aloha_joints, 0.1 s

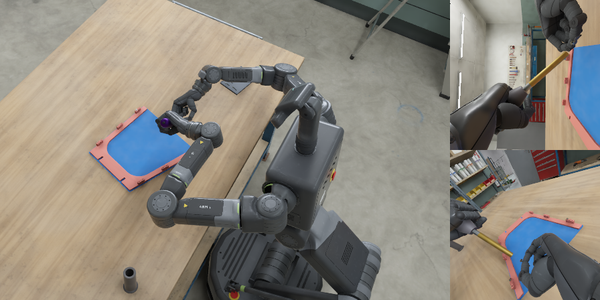R joints 67 47 -58 94 108 -53 33, 519 -83 104, -43 75 -50, 90 37 -21, 0, tips 18 41 105, 19 54 106, 6 45 63, -10 43 56, -22 42 51. L joints 87 24 -80 121 5 -100 30, 555 64 199, 67 50 -54, -72 61 -33, 0, tips 35 -62 103, 19 -35 71, 6 -34 71, -9 -29 68, -21 -28 66. Torso joints 184. Base. Camera -3 1028 1631, 17 -57 -80, -89 -44 12
[1.518, 0.420, -1.399, 2.112, 0.085, -1.739, 0.519, 0.00, 0.035, -0.062, 0.103, 0.019, -0.035, 0.071, 0.006, -0.034, 0.071, -0.009, -0.029, 0.068, -0.021, -0.028, 0.066, 1.165, 0.817, -1.013, 1.635, 1.890, -0.928, 0.574, 0.00, 0.018, 0.041, 0.105, 0.019, 0.054, 0.106, 0.006, 0.045, 0.063, -0.010, 0.043, 0.056, -0.022, 0.042, 0.051, 0.184, 0.000, 0.000, 0.000]

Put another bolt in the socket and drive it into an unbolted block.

[1.513, 0.408, -1.402, 2.102, 0.080, -1.739, 0.521, 0.00, 0.034, -0.065, 0.102, 0.020, -0.043, 0.056, 0.006, -0.045, 0.056, -0.010, -0.043, 0.050, -0.022, -0.039, 0.048, 1.170, 0.813, -1.026, 1.643, 1.875, -0.906, 0.610, 0.00, 0.020, 0.055, 0.096, 0.022, 0.040, 0.097, 0.006, 0.044, 0.063, -0.010, 0.043, 0.056, -0.021, 0.041, 0.051, 0.185, 0.000, 0.000, 0.000]
